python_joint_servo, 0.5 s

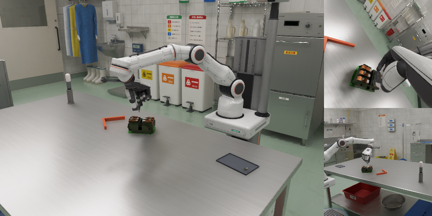R joints 20 47 53 -85 153 67, 575 -271 115, -9 15 -98, -93 -38 3, 0, tips 24 55 155, 26 78 157, 9 61 101, -14 58 90, -30 56 81. Torso joints 358. Base. Camera 1534 720 598, -72 -62 -33, -65 76 -1
arm.servo_j([0.352, 0.816, 0.921, -1.484, 2.678, 1.170])
arm.gripper.move(0.000)
arm.move_thumb(0.024, 0.055, 0.155)
arm.move_index(0.026, 0.078, 0.157)
arm.move_middle(0.009, 0.061, 0.101)
arm.move_ring(-0.014, 0.058, 0.090)
arm.move_little(-0.030, 0.056, 0.081)
torso.move(0.358)
base.move(0.000, 0.000, 0.000)

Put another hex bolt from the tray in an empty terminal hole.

arm.servo_j([0.400, 0.877, 0.866, -1.460, 2.586, 1.167])
arm.move_thumb(0.025, 0.056, 0.154)
arm.move_index(0.026, 0.077, 0.156)
arm.move_middle(0.009, 0.062, 0.101)
